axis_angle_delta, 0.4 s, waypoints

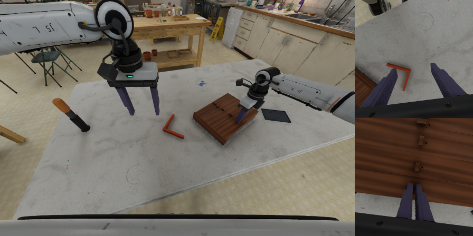R 557 -336 79, 1 1 -100, 60 -80 0, 7. L 441 119 268, 0 -1 -100, 0 100 -1, 80. Base. Head 0 50. Camera 147 0 579, 64 0 -77, 0 -100 0

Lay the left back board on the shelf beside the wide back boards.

right position: -0.2 0.0 -0.4; rotation: -0.40 0.74 -0.55 0.2; gripper: 0.0
left position: 0.0 0.0 0.0
base: 0.0 0.0 0.0
